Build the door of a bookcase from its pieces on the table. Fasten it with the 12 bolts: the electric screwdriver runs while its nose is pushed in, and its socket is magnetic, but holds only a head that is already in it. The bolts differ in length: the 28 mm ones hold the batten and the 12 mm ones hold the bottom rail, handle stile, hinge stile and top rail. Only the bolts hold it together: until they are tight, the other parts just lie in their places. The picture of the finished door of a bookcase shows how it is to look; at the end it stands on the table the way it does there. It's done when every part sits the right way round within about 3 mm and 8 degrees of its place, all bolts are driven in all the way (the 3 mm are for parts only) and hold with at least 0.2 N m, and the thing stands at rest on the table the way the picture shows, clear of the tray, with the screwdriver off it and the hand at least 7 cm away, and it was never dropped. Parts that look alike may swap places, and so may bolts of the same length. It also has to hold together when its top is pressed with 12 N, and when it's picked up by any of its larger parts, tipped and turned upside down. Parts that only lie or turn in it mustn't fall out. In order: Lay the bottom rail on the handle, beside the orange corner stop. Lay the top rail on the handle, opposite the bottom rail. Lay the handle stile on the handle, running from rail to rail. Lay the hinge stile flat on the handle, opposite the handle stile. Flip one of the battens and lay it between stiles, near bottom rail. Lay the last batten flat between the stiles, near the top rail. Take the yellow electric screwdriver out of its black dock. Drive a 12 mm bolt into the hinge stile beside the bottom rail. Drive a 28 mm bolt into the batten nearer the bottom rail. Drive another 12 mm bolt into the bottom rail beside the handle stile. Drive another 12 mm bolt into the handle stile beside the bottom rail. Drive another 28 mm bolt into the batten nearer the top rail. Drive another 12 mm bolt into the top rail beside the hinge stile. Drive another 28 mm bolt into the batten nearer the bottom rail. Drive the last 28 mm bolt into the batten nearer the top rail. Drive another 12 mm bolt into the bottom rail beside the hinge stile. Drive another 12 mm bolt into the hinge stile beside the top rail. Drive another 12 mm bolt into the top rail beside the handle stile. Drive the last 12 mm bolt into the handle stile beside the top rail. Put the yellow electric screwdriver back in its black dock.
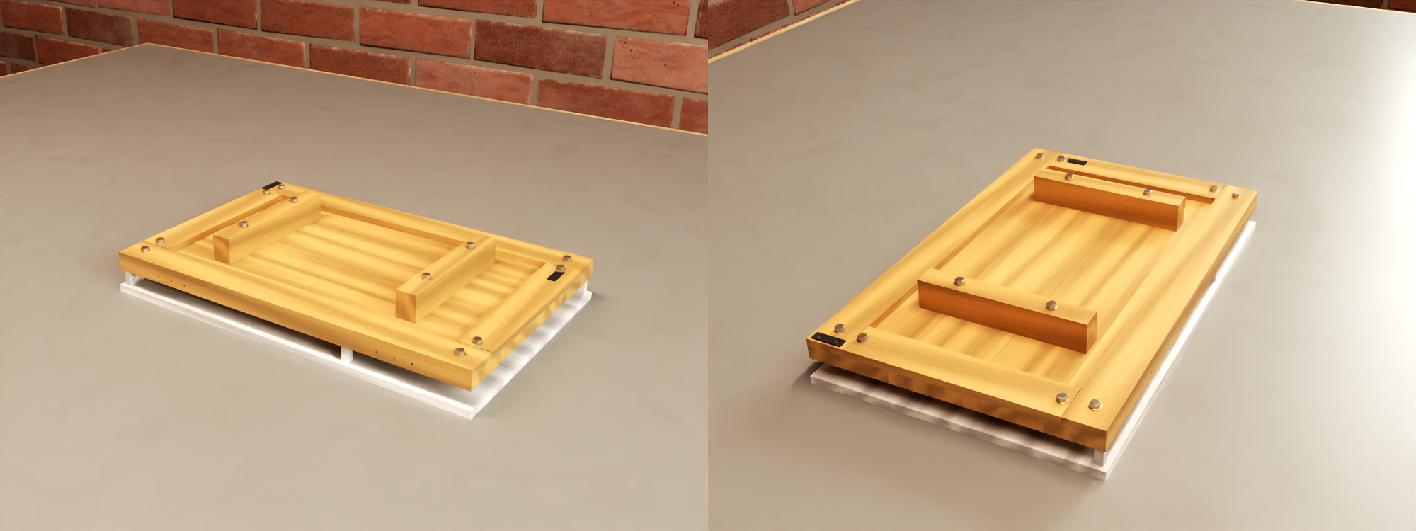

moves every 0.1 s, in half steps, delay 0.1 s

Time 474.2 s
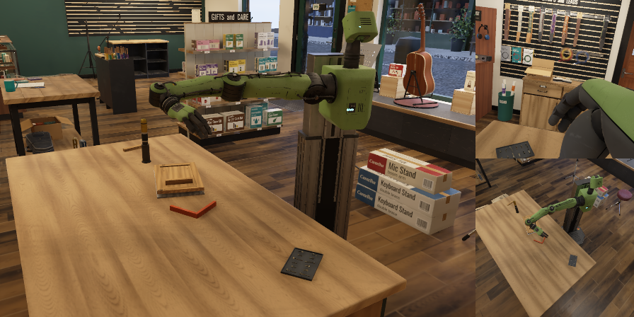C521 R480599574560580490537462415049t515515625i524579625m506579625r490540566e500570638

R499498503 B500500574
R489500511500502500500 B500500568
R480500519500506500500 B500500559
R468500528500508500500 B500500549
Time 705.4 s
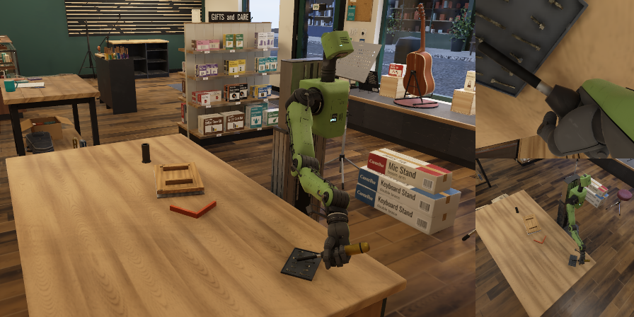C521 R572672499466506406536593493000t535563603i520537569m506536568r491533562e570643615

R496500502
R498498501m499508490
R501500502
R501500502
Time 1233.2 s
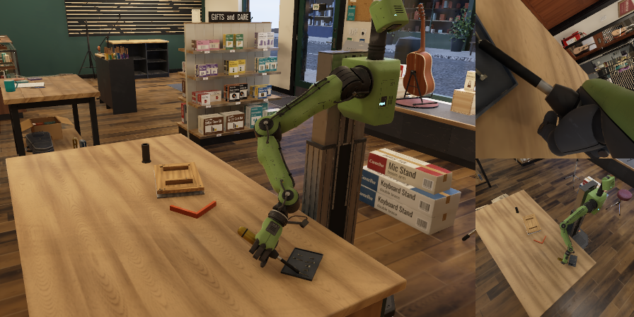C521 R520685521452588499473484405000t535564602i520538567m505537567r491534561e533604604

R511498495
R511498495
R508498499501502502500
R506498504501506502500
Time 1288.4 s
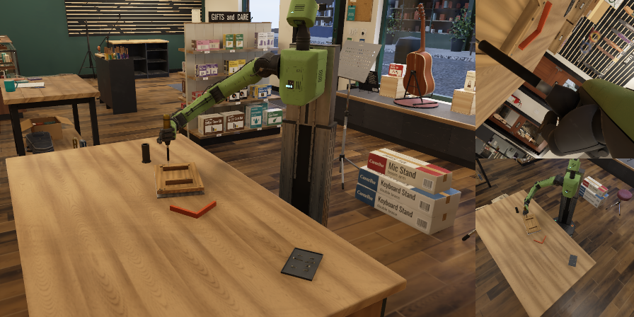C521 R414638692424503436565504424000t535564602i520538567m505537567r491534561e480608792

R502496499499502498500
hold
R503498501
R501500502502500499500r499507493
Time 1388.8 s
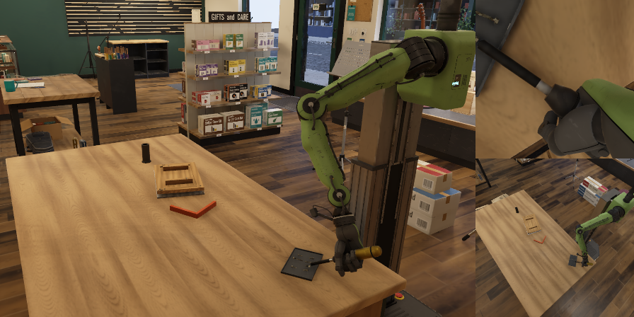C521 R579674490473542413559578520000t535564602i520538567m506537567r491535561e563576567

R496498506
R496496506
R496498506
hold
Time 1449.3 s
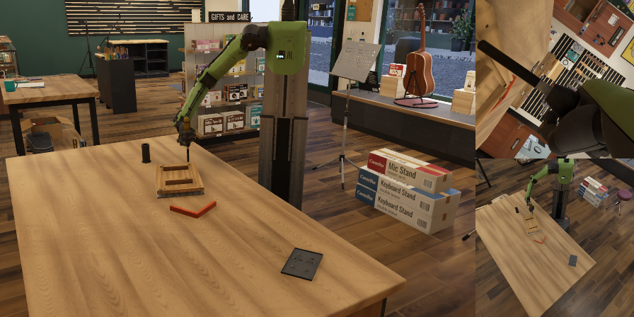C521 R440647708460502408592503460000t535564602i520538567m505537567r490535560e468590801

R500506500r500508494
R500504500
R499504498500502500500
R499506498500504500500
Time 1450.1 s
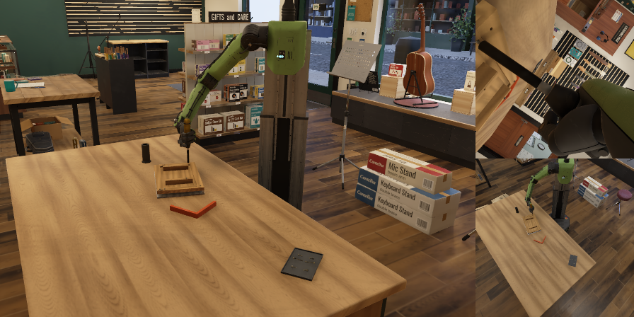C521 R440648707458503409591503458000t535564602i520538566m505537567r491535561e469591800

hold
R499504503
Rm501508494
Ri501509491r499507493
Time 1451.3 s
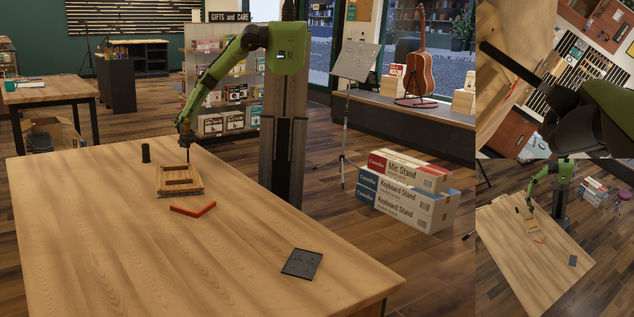C521 R439649707457504410590503457000t535564602i520538566m506537567r490535560e469591800

hold
Rm499508494
hold
R499506503
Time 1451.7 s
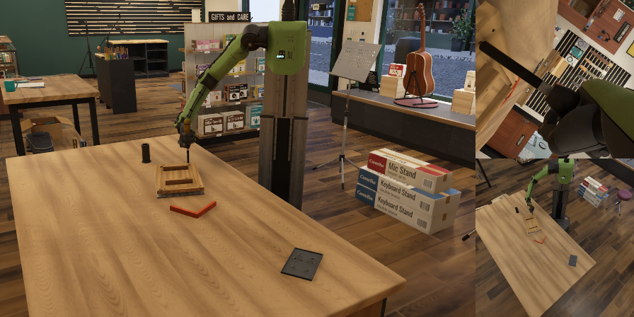C521 R439649707457504410590504457000t535564602i520538566m505537567r490535560e469591800

R499506503498502501500
Ri502509492
hold
hold
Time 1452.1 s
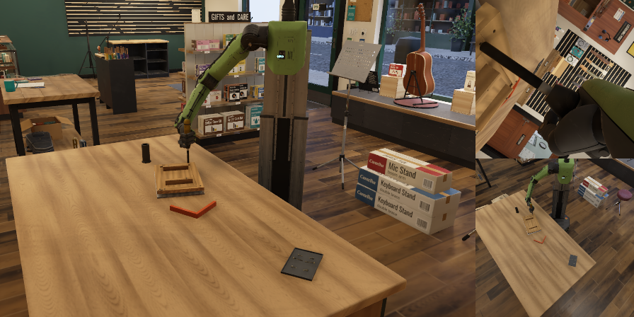C521 R439649707457504410590504457000t535564602i520538567m505537567r490535560e469592800

hold
Rm501508494
Rr500508494
R498506501
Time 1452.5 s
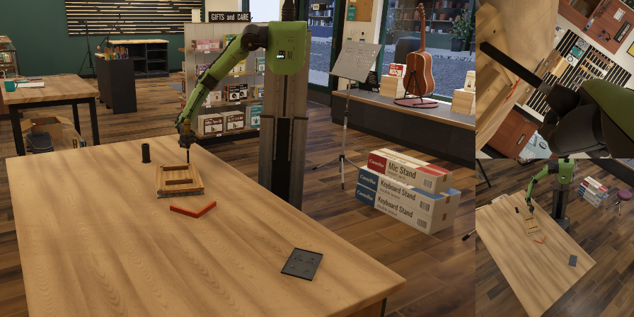C521 R439649707457504410590504457000t535564602i521539567m506537567r490535560e469592800

R498506501497502499500i501508491
hold
R501506502498502501500
hold
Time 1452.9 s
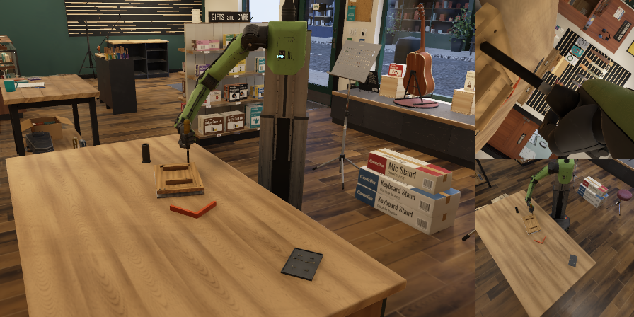C521 R439649707456504410590503456000t535564602i521539567m506537567r491535561e469592800

Ri500508491
Rm499508494
hold
hold
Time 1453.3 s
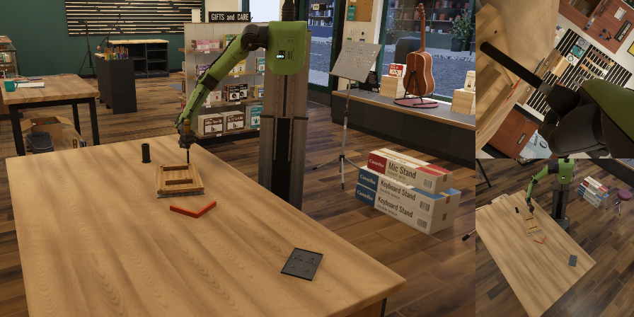C521 R439649707456504410590503456000t535564602i520539567m505537567r491535561e470592800

hold
R499506503r499507493
hold
R498506501498502501500
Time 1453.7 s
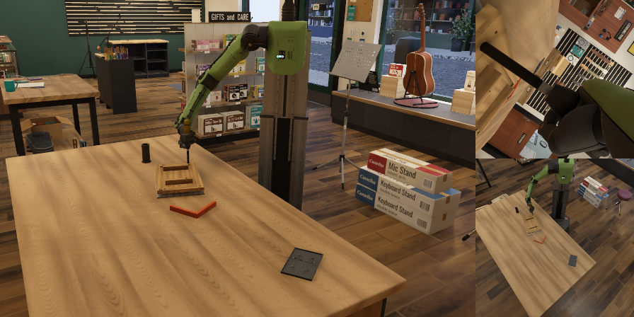C521 R439650708456504410590503456000t535564602i520539567m505537567r490535560e470592800

hold
hold
Rm501508494
R500506500498502501500i501508491
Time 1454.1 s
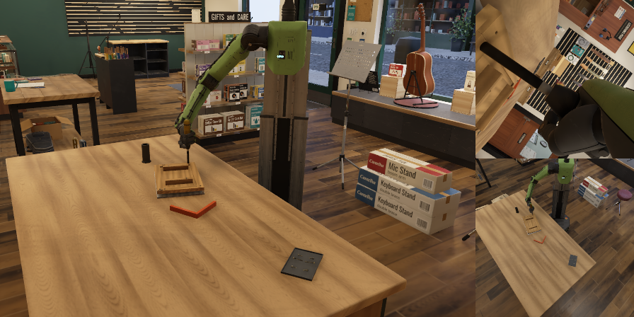C521 R439650708456504410590503456000t535564602i520539567m505537567r490535560e470592800

hold
R501506502
hold
Rm500508494
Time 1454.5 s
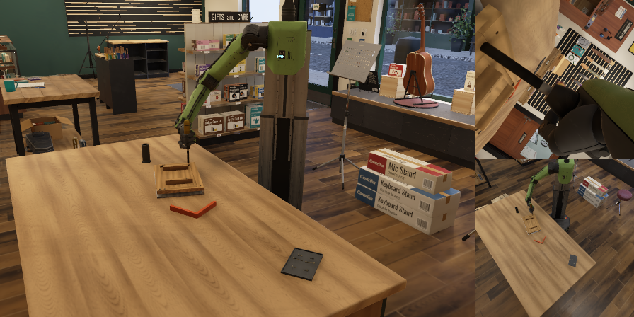C521 R439650707456504410590503456000t535564602i520538566m506537567r490535560e470592800

R499506503
hold
hold
hold
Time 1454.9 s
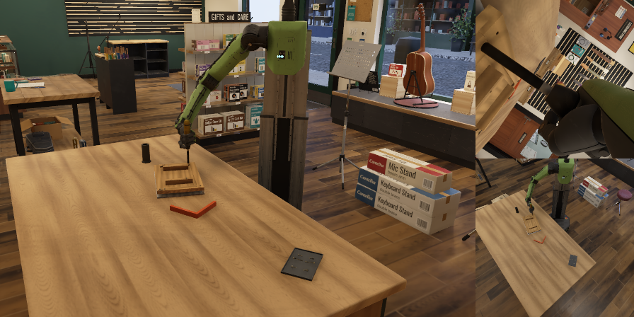C521 R439650708456504411590503456000t535564602i520539566m506537567r490535560e470592800

R501506502498502501500r500508494
hold
hold
hold
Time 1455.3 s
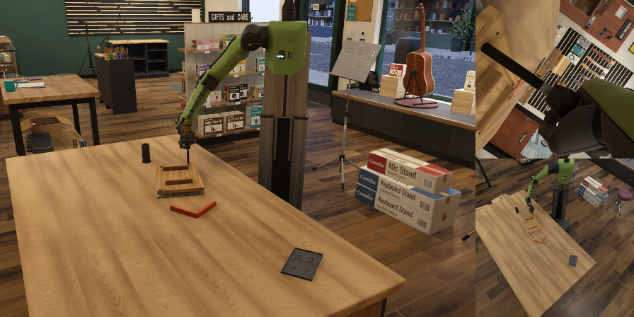C521 R439650707455504411589503456000t535564602i520539567m506537567r491535560e470592800

hold
Ri502508491
hold
hold
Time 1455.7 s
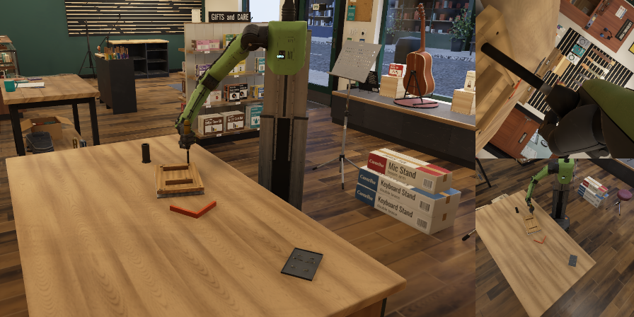C521 R439650707455504411590503456000t535564602i520538566m506537567r491535560e470592800

Rm499508494r499508494
hold
Ri501508491
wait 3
Rm500508494
Ri500508491
hold
Rm501508495
hold
hold
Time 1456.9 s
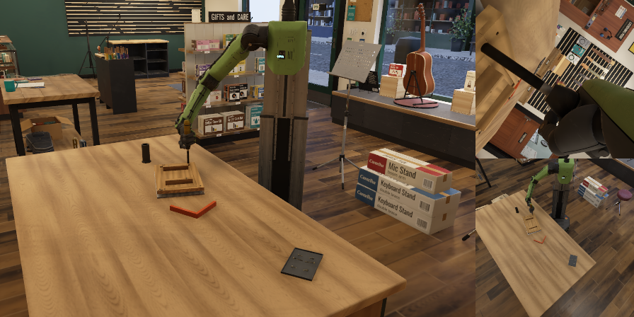C521 R439650707455504411589503455000t535564602i520539567m506537567r490535561e470592800

Rm500508494
R499502503498500501500
R501498502498498501500i501508491
R502496504r500507493
R503496503498498501500
R511496500499498509500
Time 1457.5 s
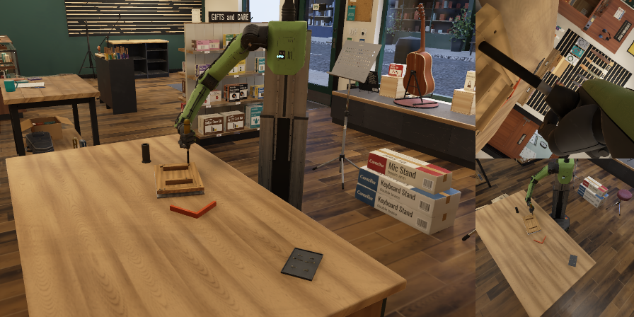C521 R439649707457504410590503457000t535564602i520539567m506537567r490535561e469592800

R523496497504498520500
R530498494506498526500
R531500492507498527500
R529500492508500525500
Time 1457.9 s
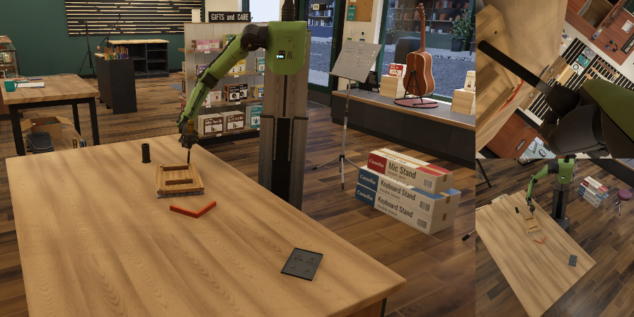C521 R443648707458501409590515459000t535564602i520539567m506537567r491535560e469590803

R527502493507500523500
R526502494507500523500i501508491
R526502494507502523500
R523502493507502521500r499508494
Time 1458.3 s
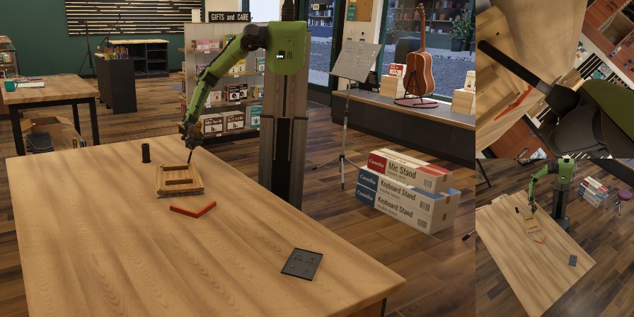C521 R449649705458498409586533460000t535564602i520539567m506537567r491534560e470589806

R521502493506502519500
R516498496505500513500
R512490497505496507500
R507478501507490501500
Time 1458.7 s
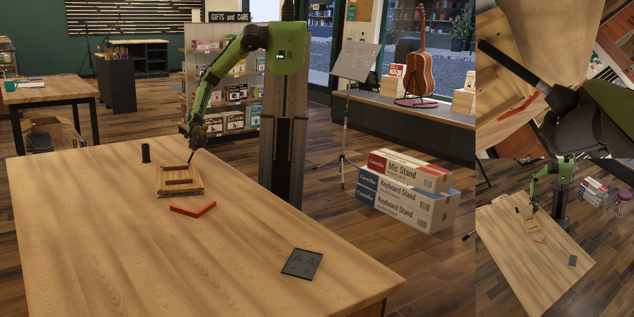C521 R453649704458495409580546461000t535564602i520539567m506537567r491535560e472589808

R509472507513486499500
R511478517516484496500
R517486525519486494500
R514494523516490496500
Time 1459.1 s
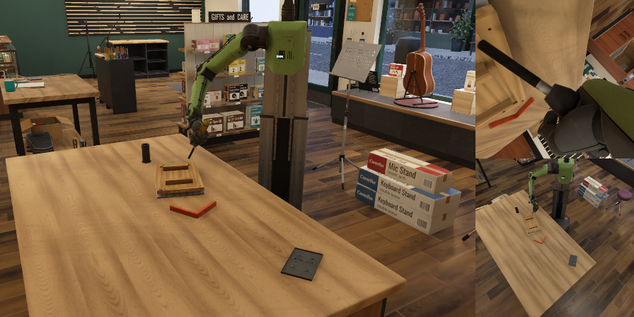C521 R455645705466502406582549471000t535564602i520539567m506537567r491535560e465581809

hold
hold
hold
hold
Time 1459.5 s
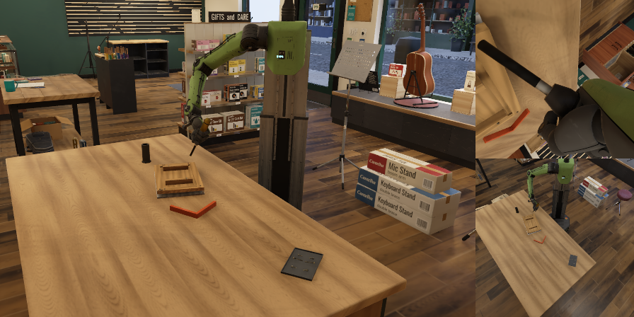C521 R457645708470509405584549478000t535564602i520539567m506537567r491535560e461575810

hold
Rm499508494
hold
hold
hold
hold
Rm500508494
hold
hold
hold
hold
hold
hold
hold
hold
hold
Rm501508494
hold
hold
hold
hold
hold
Rm499508494
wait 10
Ri501508490
hold
Rm500508493
hold
hold
hold
hold
hold
hold
Rm501508494
hold
Ri500508491
Rm500508494
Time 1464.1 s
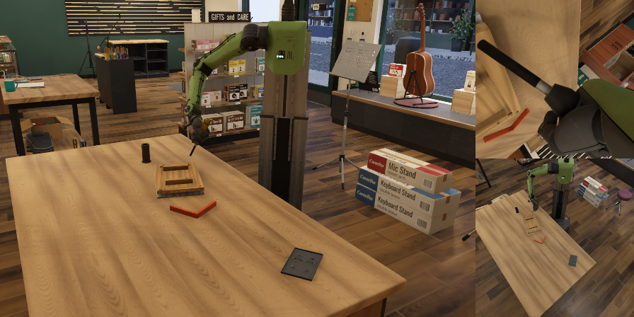C521 R457645708470508405584549478000t535564602i520539566m506537566r490535560e461575810

hold
hold
hold
hold
Ri501508491m499508494
hold
hold
hold
hold
hold
hold
hold
hold
hold
hold
Rm500508494
hold
hold
hold
Rm501508495
hold
hold
Rm500508494
hold
Ri501508491
hold
hold
hold
Rm499508494
hold
hold
hold
hold
hold
hold
Rm500508494
hold
hold
hold
hold
hold
hold
hold
hold
hold
hold
hold
hold
hold
hold
hold
hold
hold
Rm501508494
hold
hold
Rm500508494
hold
hold
hold
hold
Rm499508494
hold
hold
hold
hold
hold
hold
Rm500508494
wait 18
Rm501508494
hold
hold
hold
Rm500508494
hold
Rm499508494
hold
hold
hold
hold
hold
hold
hold
hold
hold
hold
hold
Ri500508491r500508493
hold
hold
hold
hold
hold
hold
hold
Ri501508491
Rm501508494
hold
Rr499508494
hold
hold
Rm499508494
hold
hold
hold
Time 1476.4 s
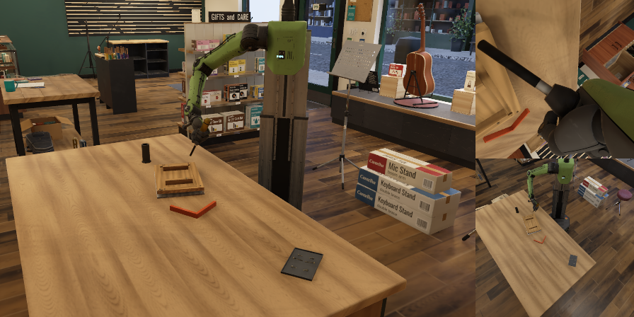C521 R457645708470508405584549478000t535564602i520538566m505537567r490535560e461575810

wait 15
Ri501508490m501508494
hold
hold
hold
hold
Rm499508494
hold
hold
Ri501508491r499507493
hold
hold
hold
hold
hold
hold
Rr499508494
hold
hold
hold
hold
hold
hold
hold
Rm501508494
hold
Rr500508494
hold
Rm500508494
hold
hold
Rm499508494
hold
hold
hold
hold
hold
hold
hold
Rr499508494
hold
hold
hold
Rm500508494
hold
hold
hold
Ri500508491
hold
hold
hold
Rr499507493
hold
Ri501508491
hold
hold
hold
hold
hold
hold
hold
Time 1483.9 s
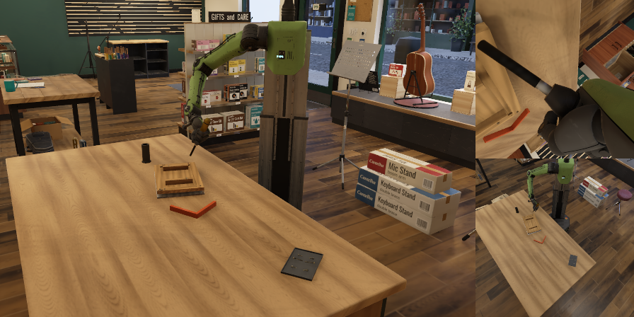C521 R457645708470508405584549478000t535564602i520539566m505537567r491535560e461575810

hold
hold
Rr500508494
hold
Ri501508491
hold
Rm501508494
hold
hold
Rm500508494
hold
hold
hold
Rm499508494
hold
hold
Rr499508494
hold
hold
hold
hold
hold
Rm500508494
hold
hold
hold
hold
Rr499507493
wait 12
Rr500508494
hold
hold
Rm501508494
B500500502
R505496496 B500500509
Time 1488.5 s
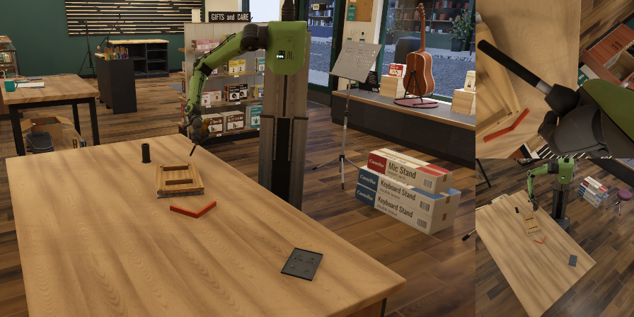C521 R457645708470508405584549478000t535564602i520539567m506537567r491535560e461575810

R511488491500498500500m500508494 B500500521
R519480483500496500500 B500500535
R525474477503494501500 B500500547
R526472479503494501500r499508494 B500500558
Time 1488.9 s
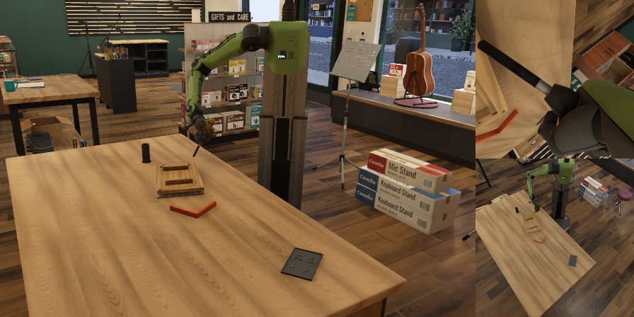C521 R465642698479508403586549485000t535564602i520539567m506537567r491535560e459575803

R525474483501494502500m499508494 B500500566
R523476488500494500500 B500500573
R520478492502494499500 B500500577
R515484494502496499500 B500500579
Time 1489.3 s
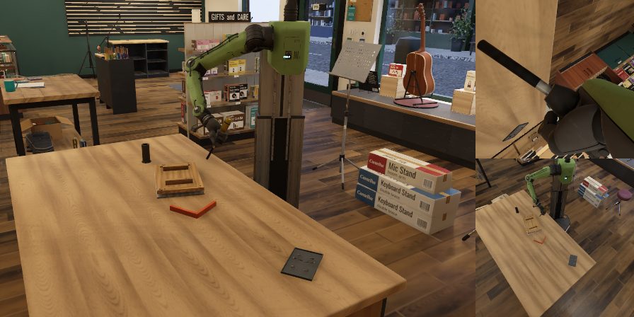C521 R488637677503508400587550506000t535564602i520539566m505537567r491535560e454572781

R509490496 B500500580
R504494500500498500500 B500500578
R501498502 B500500574
R494504502 B500500567
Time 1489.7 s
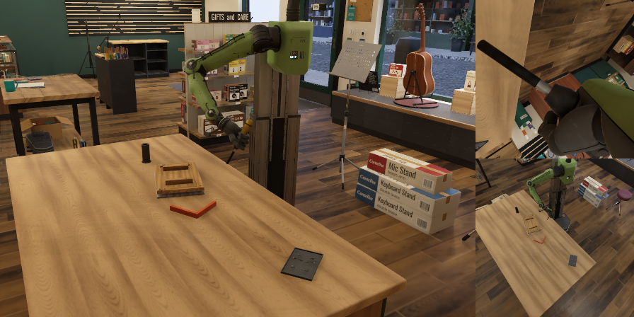C521 R515636661527508404582550527000t535564602i520539566m505537567r491535560e456571753

R490508502502504499500 B500500559
R484514502502506499500 B500500549
R479518502502506499500m500508494 B500500537
R473522502502506499500 B500500524
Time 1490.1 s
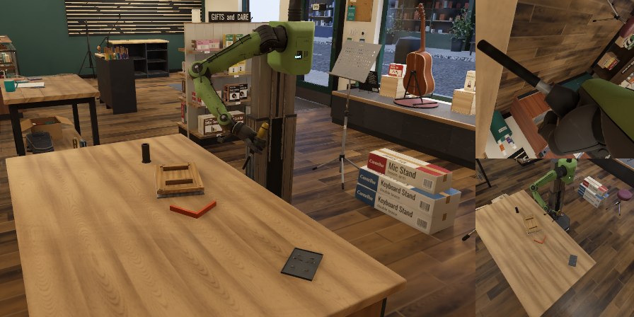C521 R532638654540508409578549538000t535564602i520539566m505537567r491535560e463572735

R468526502503508501500 B500500511
R468526502501508502500 B504500503
R474520504500506500500 B511500500
R483514501 B520500499
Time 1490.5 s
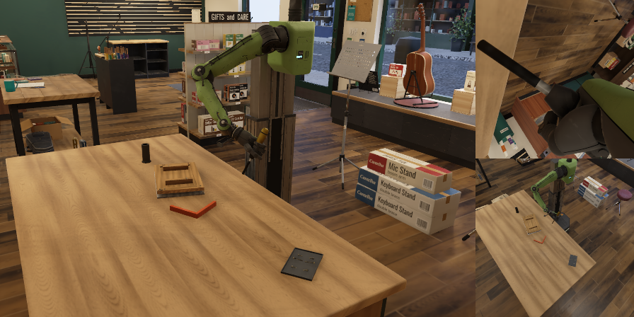C521 R530643652538508408579549537000t535564602i520539566m505537567r491535560e466575733

R492510497503502501500 B530500499
B540500500
B548500500
B554500500
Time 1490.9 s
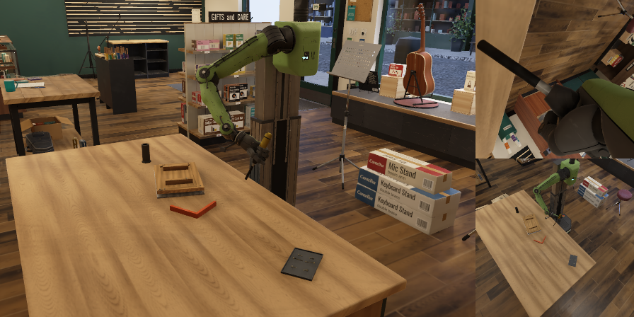C521 R534645641537508408579549536000t535564602i520539566m505537567r491535560e472576724

B560500500
B565500500
B569500500
B572500500
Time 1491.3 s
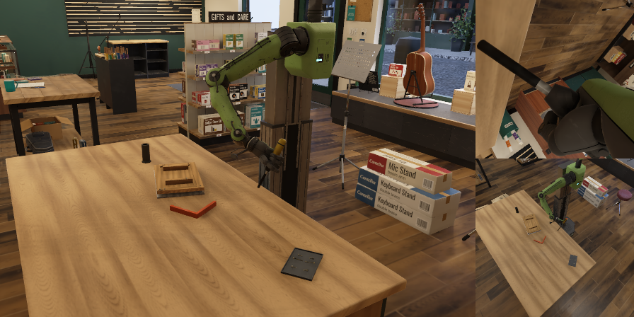C521 R547645619537508408579549536000t535564602i520539566m505537567r491535560e484576703

B573500500
B572500500
Rr499507493 B571500500
B568500500
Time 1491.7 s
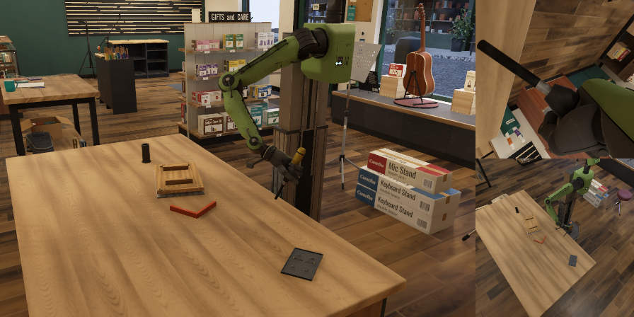C521 R562645592537508408579549536000t535564602i520539566m505537567r490535560e499576677

B564500500
B558500500
B552500500
B545500500
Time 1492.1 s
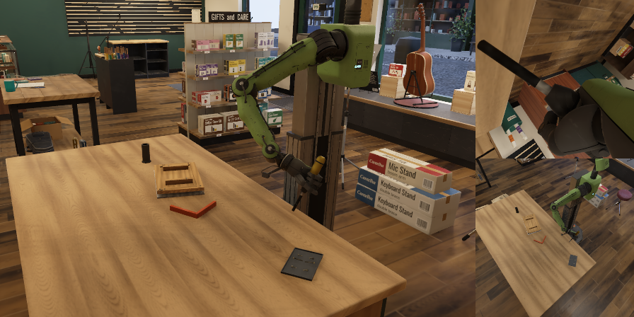C521 R575645569537509408579549536000t535564602i520539566m505537566r490534560e512576653

Rr499508494 B537500500
B528500500
B518500500
Rm501508494 B508500500
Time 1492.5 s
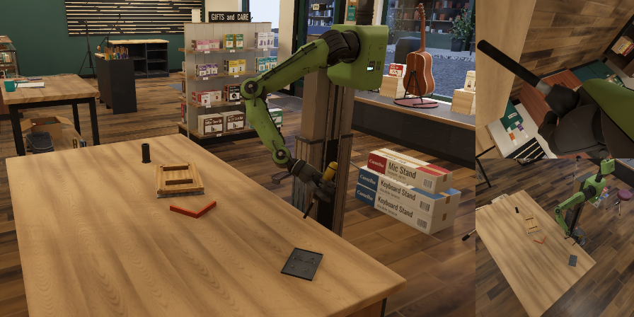C521 R582645556537509408579549536000t535564602i520539566m505537566r490535560e520576639

R496498506 B502500493
R486506508502502499500 B500500479
R471518508502504499500m500508494 B500500460
R456528509502506499500r500508494 B500500445
